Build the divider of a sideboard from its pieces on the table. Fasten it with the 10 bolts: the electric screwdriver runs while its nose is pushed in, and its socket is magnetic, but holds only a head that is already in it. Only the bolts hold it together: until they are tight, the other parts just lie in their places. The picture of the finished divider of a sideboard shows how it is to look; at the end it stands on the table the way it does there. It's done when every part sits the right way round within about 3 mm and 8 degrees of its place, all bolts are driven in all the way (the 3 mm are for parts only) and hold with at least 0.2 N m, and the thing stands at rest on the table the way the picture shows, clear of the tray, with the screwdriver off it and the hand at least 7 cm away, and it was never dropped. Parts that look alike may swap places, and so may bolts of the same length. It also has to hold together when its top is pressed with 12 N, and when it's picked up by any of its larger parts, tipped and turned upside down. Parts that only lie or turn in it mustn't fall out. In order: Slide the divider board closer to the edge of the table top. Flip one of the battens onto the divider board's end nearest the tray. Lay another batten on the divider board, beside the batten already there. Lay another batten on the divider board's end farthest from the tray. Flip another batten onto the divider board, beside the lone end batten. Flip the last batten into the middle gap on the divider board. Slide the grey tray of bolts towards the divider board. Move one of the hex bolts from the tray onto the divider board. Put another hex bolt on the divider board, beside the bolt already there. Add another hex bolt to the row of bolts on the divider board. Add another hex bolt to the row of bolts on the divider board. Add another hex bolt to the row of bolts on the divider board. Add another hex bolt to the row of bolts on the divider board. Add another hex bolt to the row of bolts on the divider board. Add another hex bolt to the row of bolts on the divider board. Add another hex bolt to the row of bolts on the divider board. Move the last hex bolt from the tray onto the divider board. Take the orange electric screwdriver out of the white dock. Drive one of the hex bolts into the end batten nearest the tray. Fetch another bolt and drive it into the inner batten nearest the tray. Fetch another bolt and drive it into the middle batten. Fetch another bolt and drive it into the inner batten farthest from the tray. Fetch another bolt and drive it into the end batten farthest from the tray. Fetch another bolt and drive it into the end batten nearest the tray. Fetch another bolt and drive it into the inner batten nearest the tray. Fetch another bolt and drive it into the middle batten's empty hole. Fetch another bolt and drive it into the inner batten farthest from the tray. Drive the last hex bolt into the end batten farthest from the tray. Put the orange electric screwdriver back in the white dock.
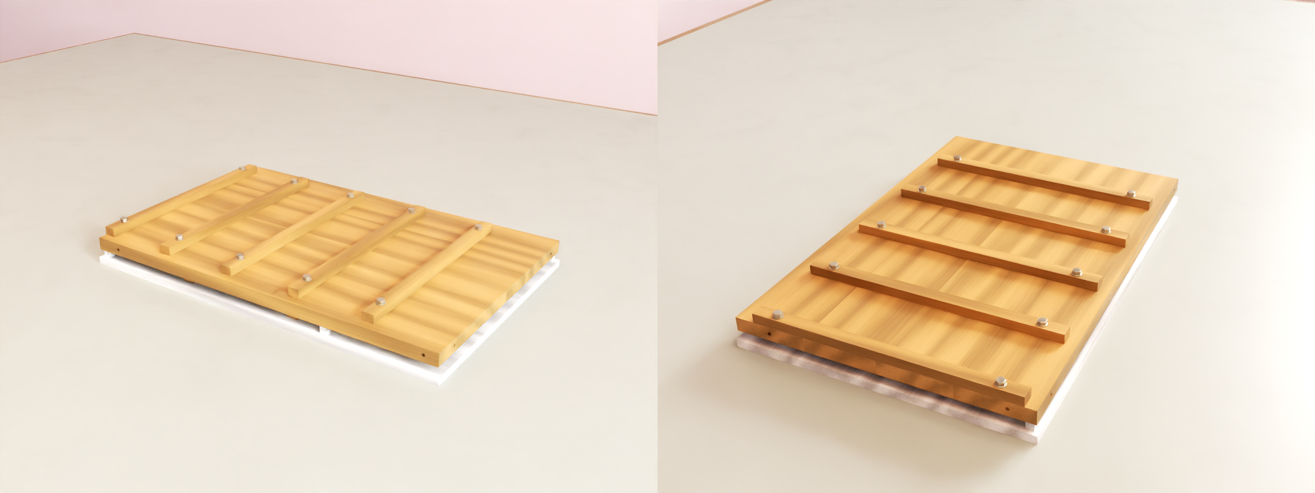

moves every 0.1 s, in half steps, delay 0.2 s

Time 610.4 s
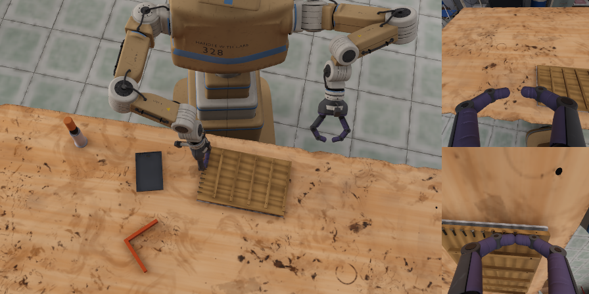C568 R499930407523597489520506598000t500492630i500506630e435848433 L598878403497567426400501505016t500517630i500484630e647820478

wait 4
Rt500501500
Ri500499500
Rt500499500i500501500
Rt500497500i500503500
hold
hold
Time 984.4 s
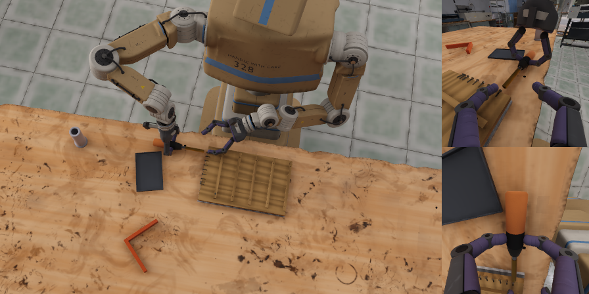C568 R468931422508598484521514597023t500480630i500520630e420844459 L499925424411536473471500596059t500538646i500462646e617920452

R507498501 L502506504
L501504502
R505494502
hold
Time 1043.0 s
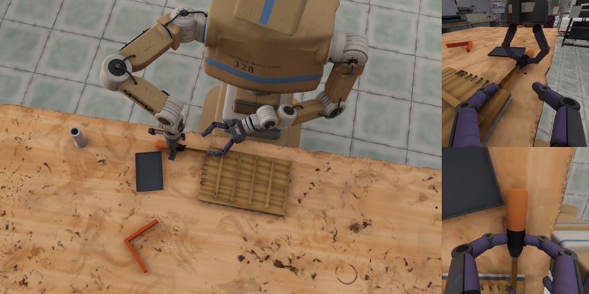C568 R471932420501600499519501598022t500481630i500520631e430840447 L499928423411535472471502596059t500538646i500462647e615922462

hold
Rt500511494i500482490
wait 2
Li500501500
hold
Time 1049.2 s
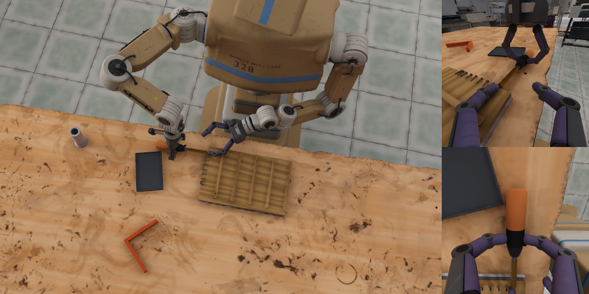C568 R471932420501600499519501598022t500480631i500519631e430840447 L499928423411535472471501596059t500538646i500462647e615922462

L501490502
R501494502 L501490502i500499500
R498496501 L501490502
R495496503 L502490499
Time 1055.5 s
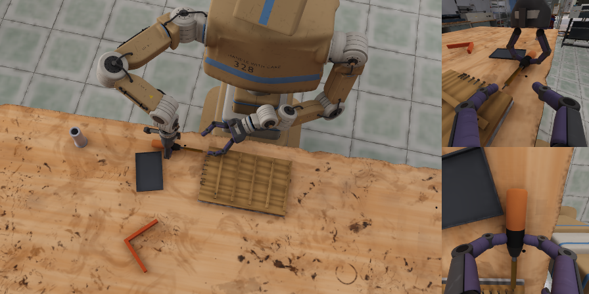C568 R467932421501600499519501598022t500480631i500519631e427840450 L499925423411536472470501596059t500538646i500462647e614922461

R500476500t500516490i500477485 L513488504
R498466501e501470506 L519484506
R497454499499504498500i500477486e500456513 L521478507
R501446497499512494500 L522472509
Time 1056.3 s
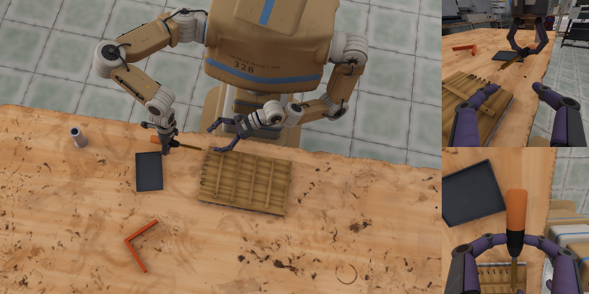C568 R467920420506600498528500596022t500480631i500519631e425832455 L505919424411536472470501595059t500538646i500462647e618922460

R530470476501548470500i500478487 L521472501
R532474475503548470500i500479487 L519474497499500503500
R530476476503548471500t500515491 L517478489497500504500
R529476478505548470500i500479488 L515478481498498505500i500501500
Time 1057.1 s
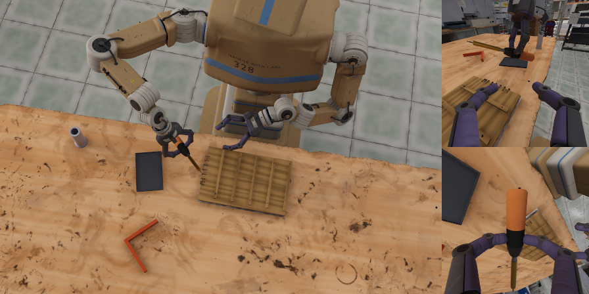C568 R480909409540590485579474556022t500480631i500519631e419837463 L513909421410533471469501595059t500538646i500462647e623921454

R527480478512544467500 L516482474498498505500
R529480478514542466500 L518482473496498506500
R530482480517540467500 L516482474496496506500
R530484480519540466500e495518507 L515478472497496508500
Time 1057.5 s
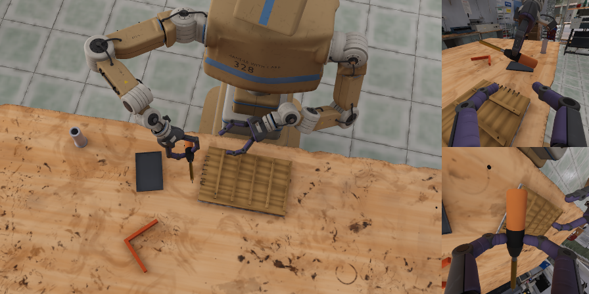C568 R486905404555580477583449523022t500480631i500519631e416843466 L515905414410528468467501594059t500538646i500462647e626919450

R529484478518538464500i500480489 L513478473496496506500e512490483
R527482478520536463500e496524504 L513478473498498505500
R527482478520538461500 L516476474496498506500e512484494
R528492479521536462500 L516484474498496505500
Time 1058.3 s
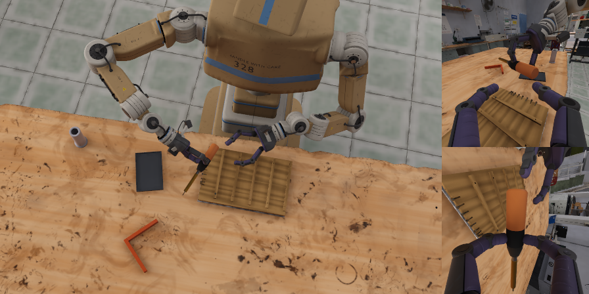C568 R499899393574554460540416462022t500480631i500519631e415852467 L521897402409519463462502593059t500538646i500462647e630916445

R532490479524530459500 L514478475498496505500
R532490479525528456500 L516478474497496508500
R530490480525526456500 L517480476497496508500
R528488484524524459500 L515482477496498506500
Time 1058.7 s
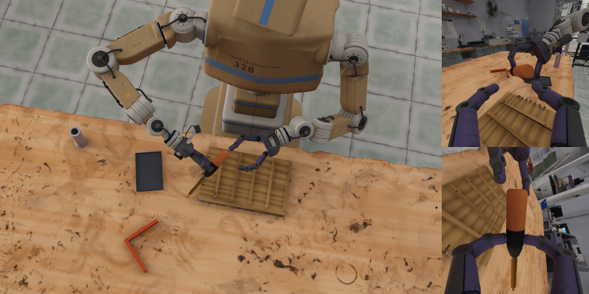C568 R505896387578539451504419442022t500480631i500519631e416859466 L524893396409515461460502592057t500537646i500463647e632915442

R518492491515516472500 L510486484497498504500
hold
hold
hold
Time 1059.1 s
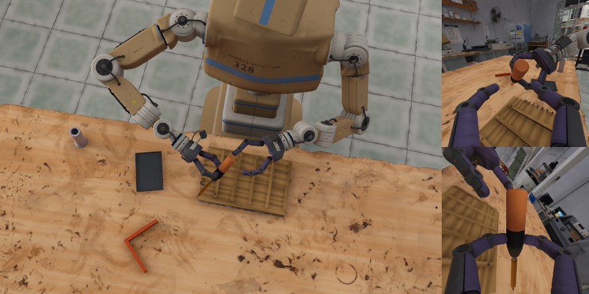C568 R510894383578526443472433431022t500480631i500519631e418866465 L527890391410510459459502591057t500537646i500463647e634914441

Ri500481490
R504496500501502497500 L503496501
R516494492511510481500 L508490489499500503500
R527492486520518463500 L512482476498498505500
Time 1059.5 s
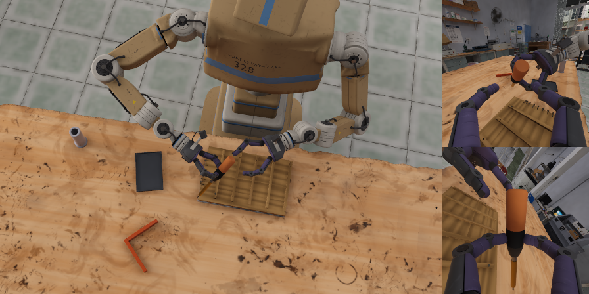C568 R510894383578525443471433432022t500480631i500519631e418866465 L527889391410510458458502591057t500537646i500463647e633914441

R530490480523520457500 L513480473496496506500
R530492480526520453500t500513491 L514480475496496506500
R529494478525518452500 L516482474498498505500
R528496479523518452500 L514484475498498505500
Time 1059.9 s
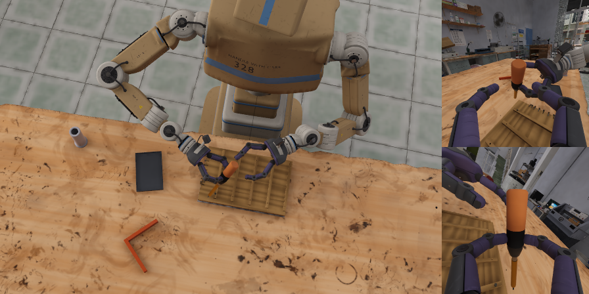C568 R516893379576513436447455428022t500481631i500519631e421872463 L529886385410506457457502590057t500537646i500463647e634913440

R527496482520516456500t500513492 L513484478496496506500
R524498486517514462500 L513484482
R519498488511510472500i500480488 L510490488499498503500
R512498494507506483500 L505494493
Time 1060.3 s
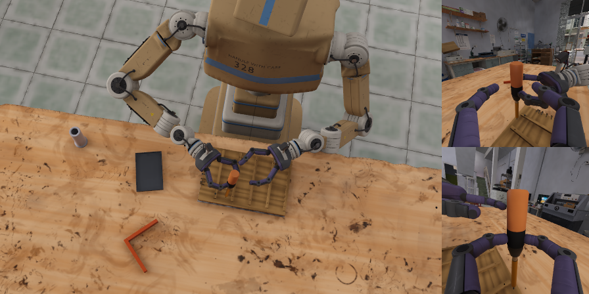C568 R521892374570500428429489431022t500481630i500519632e428883460 L532883380411502455455502589057t500537646i500463647e635912438

R506496499 L501496497
L500496500498500501500
hold
hold
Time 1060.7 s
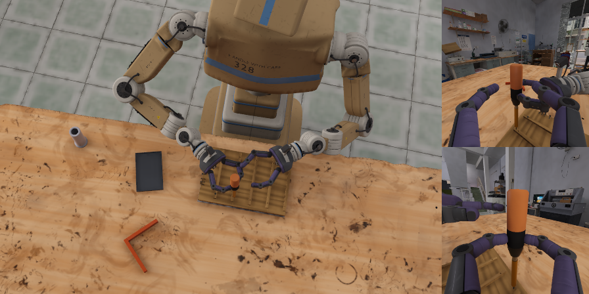C568 R523892372567496426426500433022t500481630i500519632e432888459 L532882378411501454454501589057t500537646i500463647e635911437

hold
hold
hold
Rt500512493
hold
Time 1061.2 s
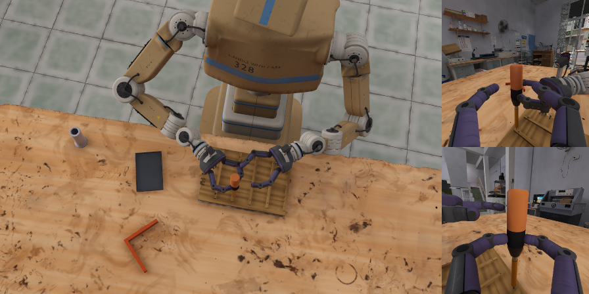C568 R523892372567496426426500433022t500481630i500519632e432888459 L532882378411500454454502589057t500537646i500463647e635911438

hold
hold
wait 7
Ri500480487
hold
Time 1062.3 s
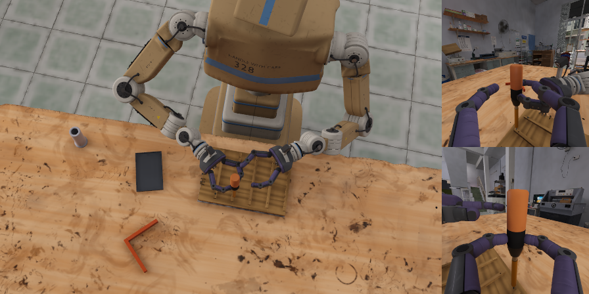C568 R523892372567496426426500433022t500481630i500519632e432888459 L532882378411500454454502589057t500537646i500463647e635911438

hold
hold
Rt500513493i500479487
hold
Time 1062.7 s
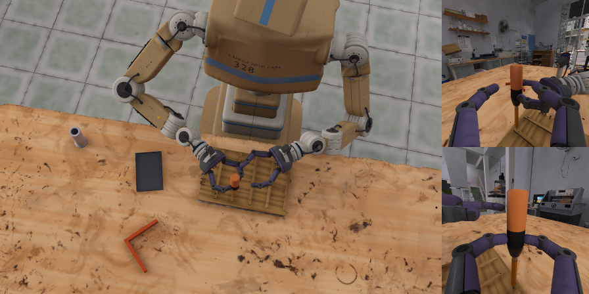C568 R523892372567496426426500433022t500481631i500519632e432888459 L532882378411500454454502589057t500537646i500463647e635911438

hold
hold
hold
hold
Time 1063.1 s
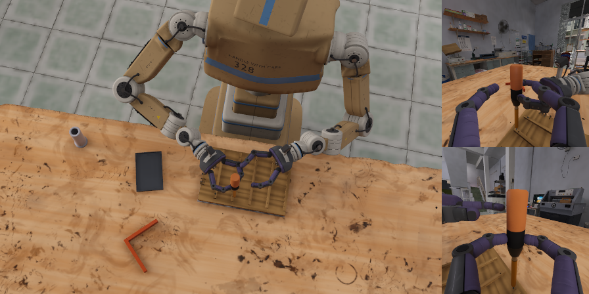C568 R523892372567496426426500433022t500481631i500519631e432888459 L532882378411500454454502589057t500537646i500463647e635911438

Ri500480488
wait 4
L499498503
R501498502501500502500 L494500501
R500502504 L485502496
R500504504504500503500 L475502490
R500506504504500504500 L469502487t500498500i500503500
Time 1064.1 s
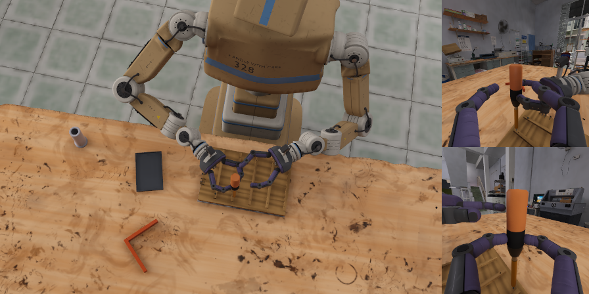C568 R523893372567497426426499433022t500481631i500519631e432888459 L531882378411500454454502589057t500537646i500463647e635912438

R499504503 L470504486t500494499i500509498
R499502503501500502500 L476504488t500489498i500516497
L479502490t500501500i500499500
L483500493t500504501
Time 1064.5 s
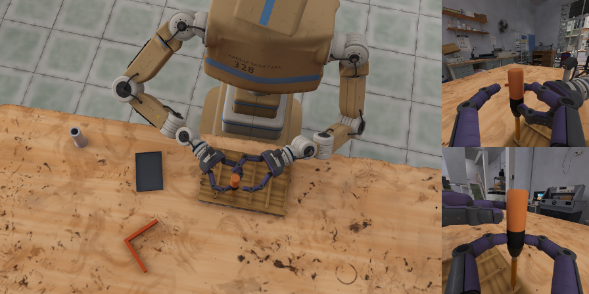C568 R523895373567499426426499433022t500481631i500519631e432888459 L525884374411500455455502589049t500534645i500468646e629912436

L489500496
hold
hold
L501496502
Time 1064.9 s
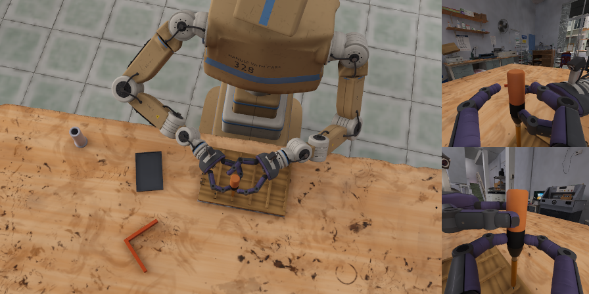C568 R523895373567500426426499433022t500481631i500519631e432888459 L521885373411500454454502589052t500535646i500466646e625911435

hold
hold
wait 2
Rt500512493
hold
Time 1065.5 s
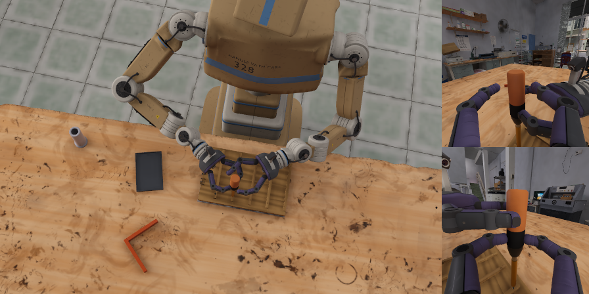C568 R523895373567500426426499433022t500481631i500519631e432888459 L521884373411500454454502589053t500535646i500465646e625911435

hold
hold
hold
hold
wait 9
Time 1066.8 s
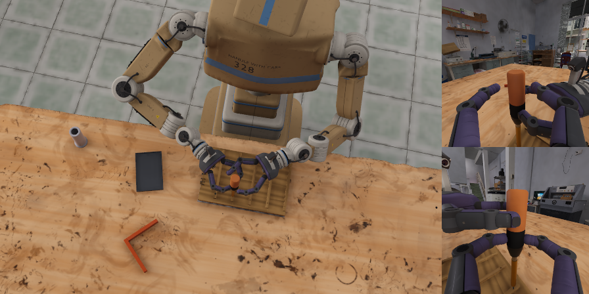C568 R523895373567500426426499433022t500481631i500519631e432888459 L521884373411500454454502589053t500535646i500465646e625911435

hold
hold
hold
hold
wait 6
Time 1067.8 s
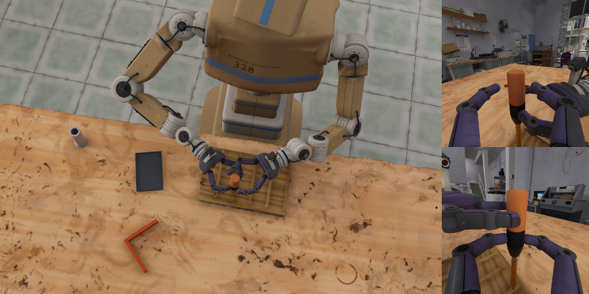C568 R523895373567500426426499433022t500481631i500519631e432888459 L521884373411500454454502589053t500535646i500465646e625911435

hold
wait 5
R502492504 L501494502
R504488503 L500490504
R504488503 L500488504
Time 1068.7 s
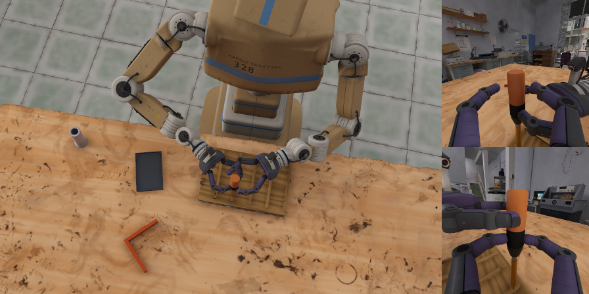C568 R523895373567500426426499433022t500481631i500519631e432888459 L521884373411500454454502589053t500535646i500465646e625911435

R504490503 L501490502
Re499492494
L501496502
hold
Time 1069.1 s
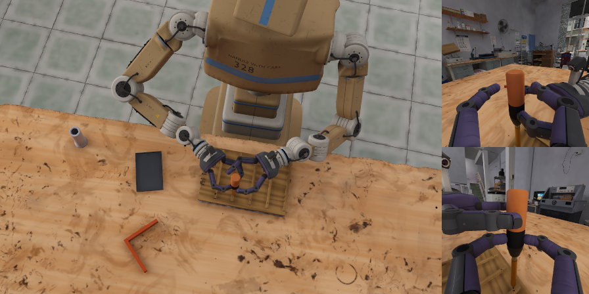C568 R523893373567500426426499433022t500481631i500519631e431887459 L521883373411500454454502589053t500535646i500465646e624911434

R501496502
hold
hold
hold
hold
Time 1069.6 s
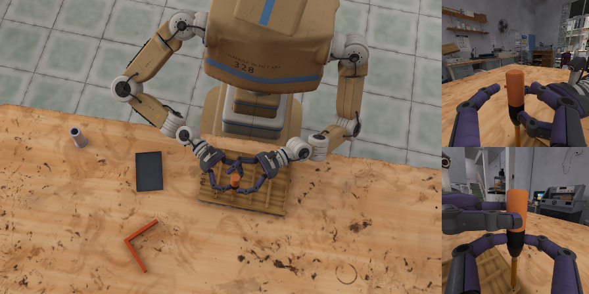C568 R523893373567500426426499433022t500481631i500519631e431886459 L521883373411500454454502589053t500535646i500465646e624911434

hold
hold
hold
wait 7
Lt500495500i500505500
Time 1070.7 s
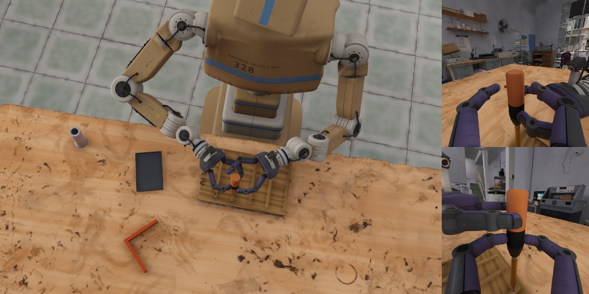C568 R523893373567500426426499433022t500481631i500519631e431886459 L521883373411500454454502589053t500535646i500465646e624911434

L504498504
L505498506t500488500i500512500
Lt500495499i500507499
Lt500487497i500518495
Lt500479492i500530488
Lt500477491i500532486
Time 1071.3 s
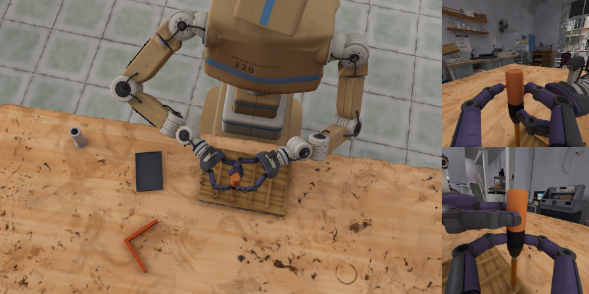C568 R523893373567500426426499433022t500481631i500519631e431886459 L521883373411500454454502589035t500526646i500474646e625911434

Rt500513493 L502496504t500483494i500525490
Lt500482493i500527489
Lt500480492i500529487
Li500530486
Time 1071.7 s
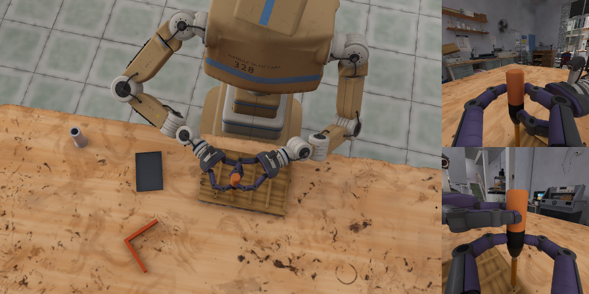C568 R523893373567500426426499433022t500480631i500519631e431886459 L521883373411500454454502589023t500521644i500480644e625911434

hold
Rt500513492
hold
Ri500481488
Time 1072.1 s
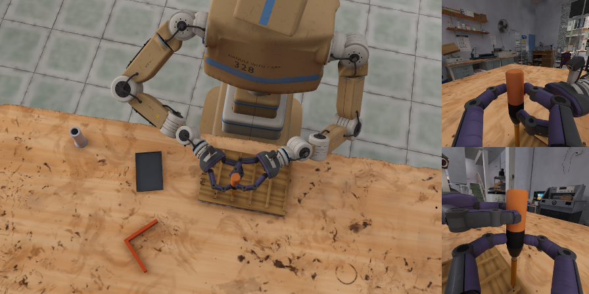C568 R523893373567500426426499433022t500480631i500519631e431886459 L521883373411500454454502589023t500520644i500480645e625911434

hold
hold
hold
hold
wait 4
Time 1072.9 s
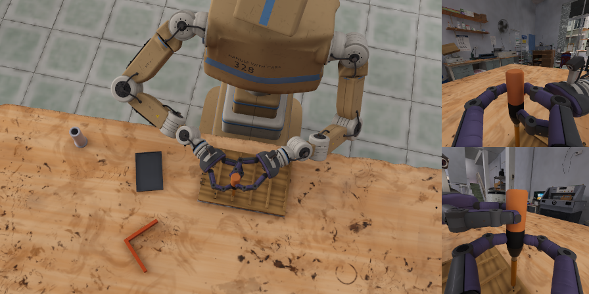C568 R523893373567500426426499433022t500480631i500519631e431886459 L521883373411500454454502589023t500520644i500480645e625911434

hold
Li500531486
hold
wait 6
Li500531485
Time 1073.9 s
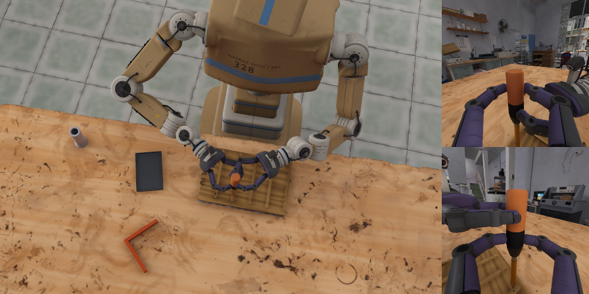C568 R523893373567500426426499433022t500480631i500519631e431886459 L522883373411500454454502589023t500520644i500480645e625911434

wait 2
Rt500514491
Rt500511494i500485492
Rt500504498i500494498
Rt500499500i500501500
Rt500496500i500503500
Rt500494500i500506500
